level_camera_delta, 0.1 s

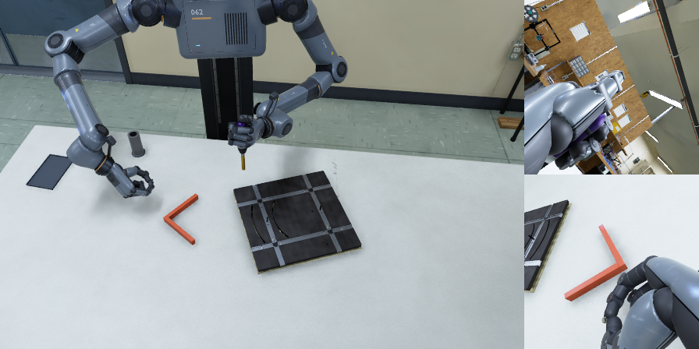R -345 1016 925, 69 54 49, 26 44 -86, 0, tips 17 39 107, 24 51 109, 6 44 68, -13 41 60. L -112 795 936, -95 -28 -11, -17 21 96, 0, tips 69 -94 79, 25 -46 84, 6 -35 71, -13 -37 71. Base. Camera 1087, 0 73 69, 100 0 0

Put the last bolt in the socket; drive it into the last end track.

R535497493511499488500t502503499i500496498m500500500r500500500 L469494494499504499500t498499500i500501497m500498496r500499497 B500500500
